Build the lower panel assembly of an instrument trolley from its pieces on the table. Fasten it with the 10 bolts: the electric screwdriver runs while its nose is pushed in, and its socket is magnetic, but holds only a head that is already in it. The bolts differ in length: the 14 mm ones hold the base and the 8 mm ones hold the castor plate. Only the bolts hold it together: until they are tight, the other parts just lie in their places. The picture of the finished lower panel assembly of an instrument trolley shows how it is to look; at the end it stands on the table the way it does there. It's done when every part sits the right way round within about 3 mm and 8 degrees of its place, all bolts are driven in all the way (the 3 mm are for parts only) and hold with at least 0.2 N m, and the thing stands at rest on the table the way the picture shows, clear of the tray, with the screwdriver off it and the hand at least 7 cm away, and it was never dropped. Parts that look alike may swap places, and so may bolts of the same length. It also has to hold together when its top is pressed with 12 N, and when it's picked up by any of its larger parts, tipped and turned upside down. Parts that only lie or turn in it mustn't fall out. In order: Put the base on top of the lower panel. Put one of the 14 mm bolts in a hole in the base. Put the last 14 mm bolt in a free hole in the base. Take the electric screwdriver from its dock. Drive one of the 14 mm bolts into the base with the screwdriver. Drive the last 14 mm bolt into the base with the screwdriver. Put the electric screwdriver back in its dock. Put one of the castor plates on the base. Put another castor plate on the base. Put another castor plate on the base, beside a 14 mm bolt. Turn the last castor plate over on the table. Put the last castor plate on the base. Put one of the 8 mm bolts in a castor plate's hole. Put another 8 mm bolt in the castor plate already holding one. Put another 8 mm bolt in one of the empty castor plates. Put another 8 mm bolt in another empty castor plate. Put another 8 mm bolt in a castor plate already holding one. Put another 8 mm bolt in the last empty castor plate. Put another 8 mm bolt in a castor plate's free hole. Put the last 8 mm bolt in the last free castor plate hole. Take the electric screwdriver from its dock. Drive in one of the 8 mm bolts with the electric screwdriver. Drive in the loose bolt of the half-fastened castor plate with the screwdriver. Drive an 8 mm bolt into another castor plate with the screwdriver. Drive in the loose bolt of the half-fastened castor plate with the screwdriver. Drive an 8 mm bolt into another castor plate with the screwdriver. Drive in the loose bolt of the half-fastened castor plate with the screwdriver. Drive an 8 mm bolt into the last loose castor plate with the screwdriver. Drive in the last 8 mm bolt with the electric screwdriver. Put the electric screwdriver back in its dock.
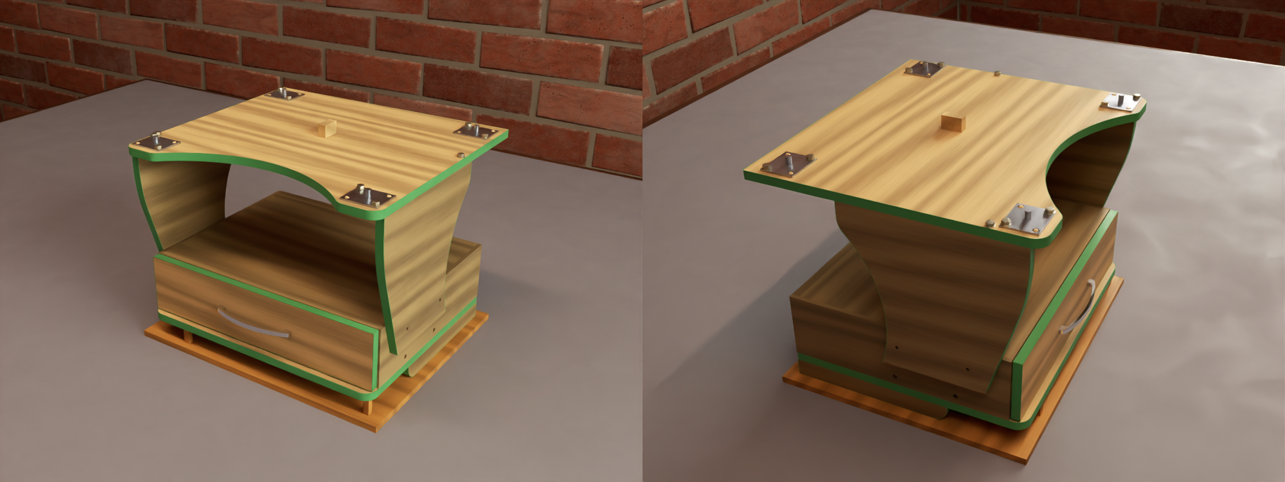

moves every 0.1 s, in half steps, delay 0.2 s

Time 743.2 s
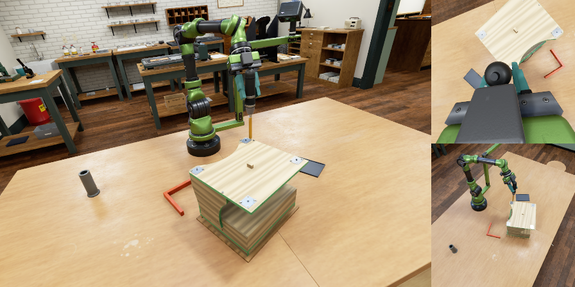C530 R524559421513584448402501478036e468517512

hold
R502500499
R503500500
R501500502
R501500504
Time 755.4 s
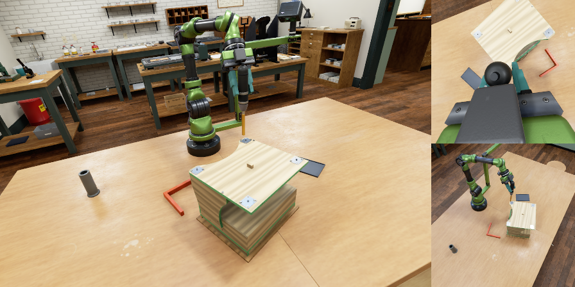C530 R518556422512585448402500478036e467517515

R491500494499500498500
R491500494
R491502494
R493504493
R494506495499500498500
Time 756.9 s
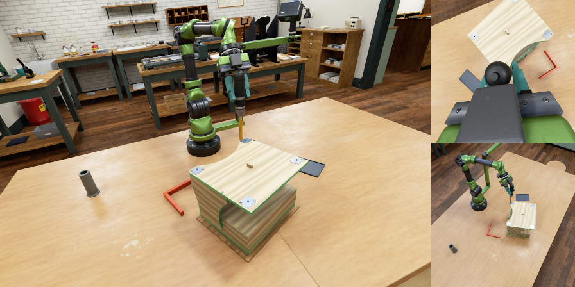C530 R515559420513584447403501478036e467518516

hold
R500510500
hold
R500510500
R500508500
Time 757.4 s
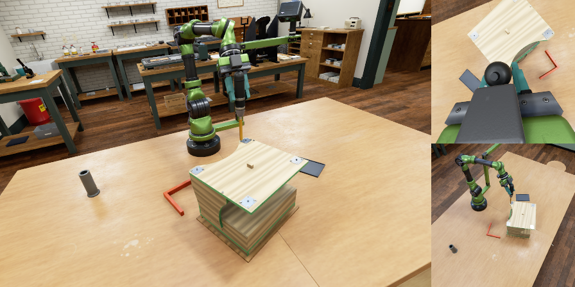C530 R515560420513584447403501478036e467518516

R500508500
hold
hold
hold
hold
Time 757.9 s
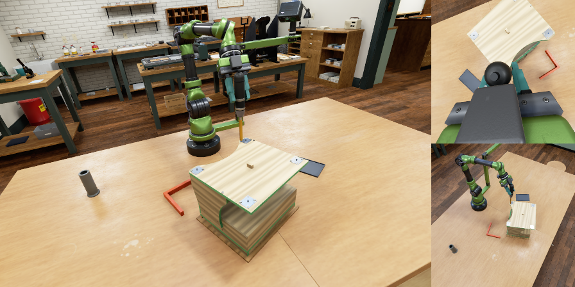C530 R515560420513584447403501478036e467518516

hold
hold
hold
R500508500
R500510500
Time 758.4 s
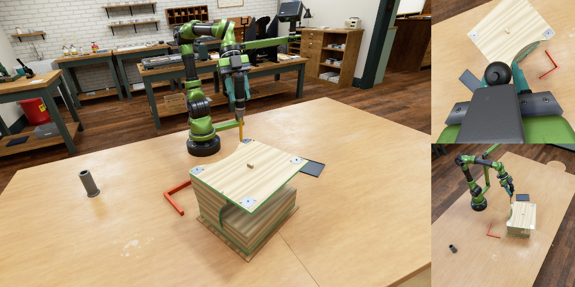C530 R516560420513584447403501478036e467518516

R500510500
hold
R500510500
hold
R500510500
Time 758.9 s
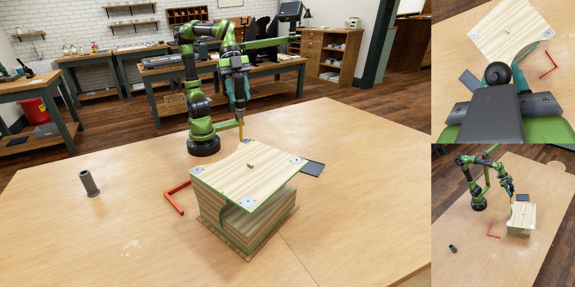C530 R516561420513584447403501478036e467518516

hold
hold
R499510498
hold
R500510500
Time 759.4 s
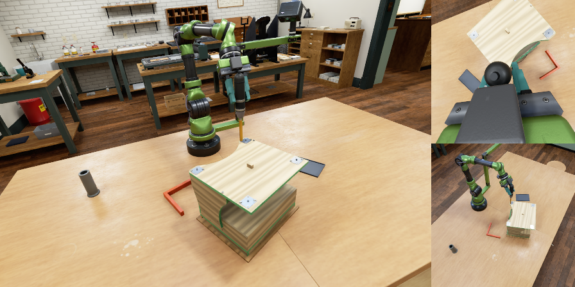C530 R516561420513584447403501478036e467518516

R500512500
hold
hold
hold
hold
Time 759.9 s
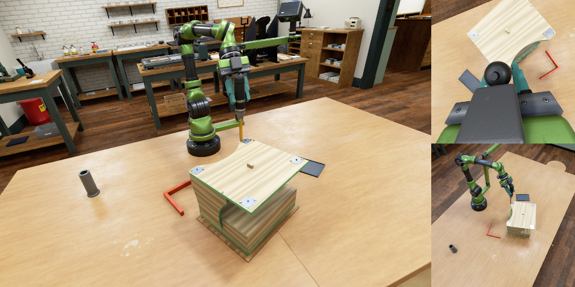C530 R516561420514584447403502478036e467518516

hold
hold
hold
hold
R498512501
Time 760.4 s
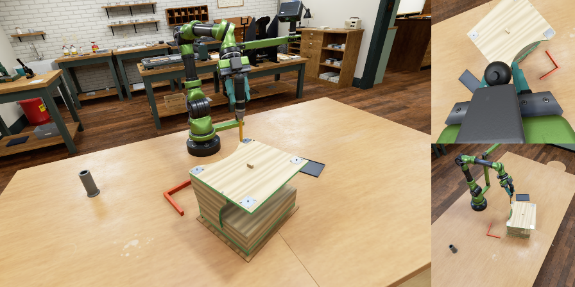C530 R516561420514584447403501477036e467518516

hold
hold
hold
R500514500
hold
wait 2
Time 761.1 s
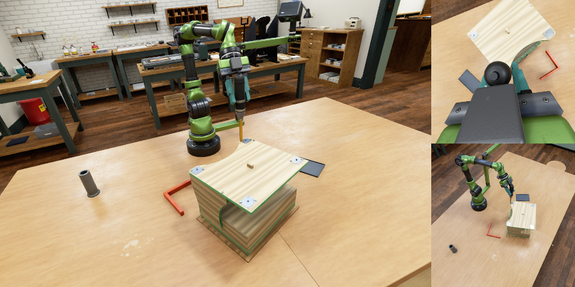C530 R516561420513583447403501477036e467518516

R500512500
hold
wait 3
Re510500500
hold
hold
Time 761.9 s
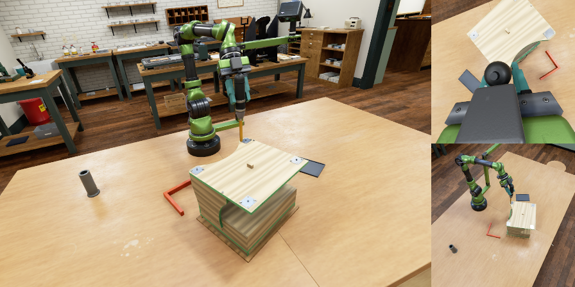C530 R516561420513584447403501477036e467518516

hold
hold
hold
hold
hold
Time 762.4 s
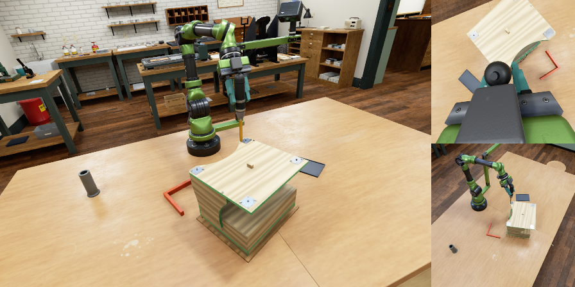C530 R516561420513584447403501478036e468518517

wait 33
R498510501
R499506498
R500500500
R500492500
R492486499503502500500
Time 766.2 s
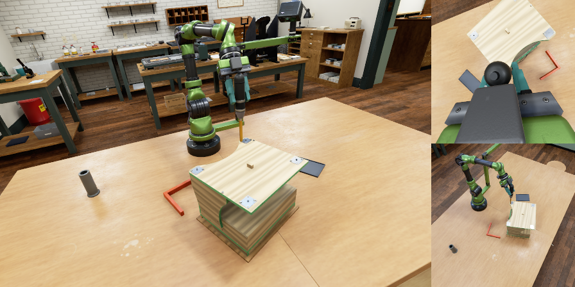C530 R516561420513584447403501478036e468518516

R481478494503506500500
R459474490501512502500
R438482483498518501500
R418488478500526500500
R402494477500530500500
